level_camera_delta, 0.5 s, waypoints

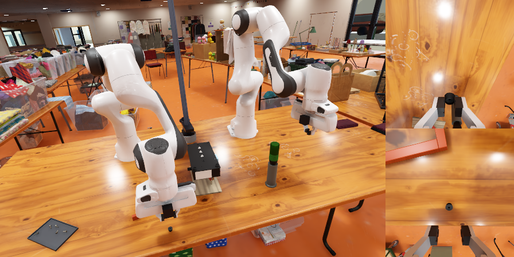R -127 580 535, 0 100 0, 97 0 25, 32. L 486 456 852, 1 100 0, 39 0 -92, 13. Camera 651, -3 43 90, 100 7 0

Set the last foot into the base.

R500500500499500500500 L311473483500505501497
